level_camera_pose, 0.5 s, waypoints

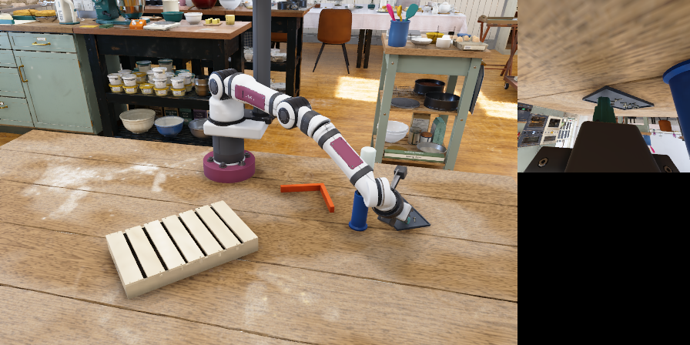R 378 593 852, 53 66 53, -71 0 71, 0. Camera 1376, 0 47 88, 100 0 0
R594648463553566553429500571000

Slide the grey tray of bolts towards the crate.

R595650463553566553429500571000
